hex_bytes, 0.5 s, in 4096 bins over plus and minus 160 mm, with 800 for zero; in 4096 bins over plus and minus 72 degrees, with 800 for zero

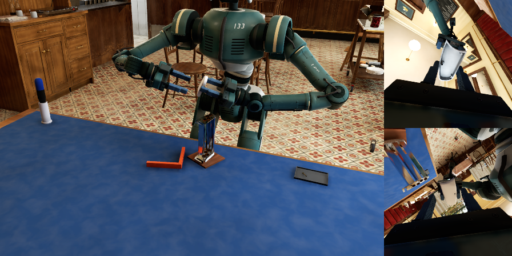R -18 396 1176, 94 34 0, 14 -38 91, 62. L 52 390 1163, -94 -34 0, -17 47 -87, 42. Base. Camera 670, 1 44 90, 100 -1 0

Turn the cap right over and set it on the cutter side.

7F880FA4080D7E87EE703800800800800800800B59800800800
